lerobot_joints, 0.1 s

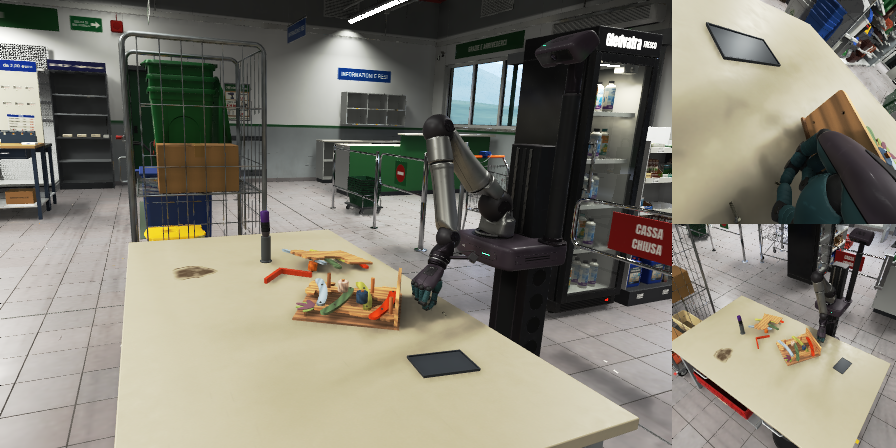R joints 7 44 27 133 12 -32 -32, 415 154 16, 3 1 -100, 90 44 3, 0, tips 18 41 106, 19 53 107, 7 45 63, -10 43 56, -22 42 51. Torso joints 643. Base. Camera 1198 1263 573, -38 -90 -22, -92 38 3
{"j1.pos": 6.8, "j2.pos": 43.9, "j3.pos": 27.0, "j4.pos": 133.1, "j5.pos": 11.8, "j6.pos": -32.3, "j7.pos": -31.8, "grip.pos": 0, "thumb_x.pos": 17.8, "thumb_y.pos": 40.7, "thumb_z.pos": 105.7, "index_x.pos": 18.9, "index_y.pos": 53.3, "index_z.pos": 107.4, "middle_x.pos": 6.9, "middle_y.pos": 45.4, "middle_z.pos": 63.2, "ring_x.pos": -9.8, "ring_y.pos": 43.0, "ring_z.pos": 56.1, "little_x.pos": -22.0, "little_y.pos": 42.0, "little_z.pos": 51.0, "t1.pos": 643.2, "forward.pos": 0.0, "left.pos": 0.0, "turn_left.pos": 0.0}

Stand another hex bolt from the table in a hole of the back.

{"j1.pos": 8.4, "j2.pos": 41.4, "j3.pos": 27.6, "j4.pos": 135.8, "j5.pos": 11.3, "j6.pos": -34.8, "j7.pos": -30.7, "grip.pos": 0, "thumb_x.pos": 18.8, "thumb_y.pos": 43.7, "thumb_z.pos": 104.2, "index_x.pos": 19.6, "index_y.pos": 48.7, "index_z.pos": 104.1, "middle_x.pos": 6.9, "middle_y.pos": 45.5, "middle_z.pos": 63.1, "ring_x.pos": -9.8, "ring_y.pos": 43.1, "ring_z.pos": 55.9, "little_x.pos": -21.7, "little_y.pos": 42.0, "little_z.pos": 51.0, "t1.pos": 643.3, "forward.pos": 0.0, "left.pos": 0.0, "turn_left.pos": 0.0}
